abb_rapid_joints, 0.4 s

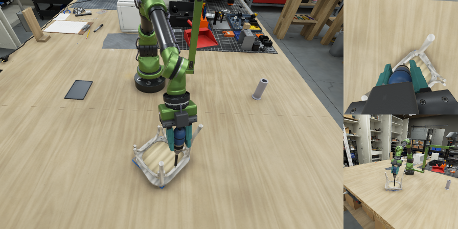R joints -9 27 9 84 -20 55 -12, 528 143 199, 37 11 -92, 27 -96 0, 39. Camera 835 110 656, -68 1 -73, -2 100 3
MoveAbsJ [-8.7,26.6,8.6,83.9,-19.7,55.1,-11.6], vmax, fine, tool0;
g_MoveTo 38.8;

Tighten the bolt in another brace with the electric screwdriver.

MoveAbsJ [-6.4,23.0,9.4,85.4,-19.0,57.9,-16.4], vmax, fine, tool0;
g_MoveTo 29.2;
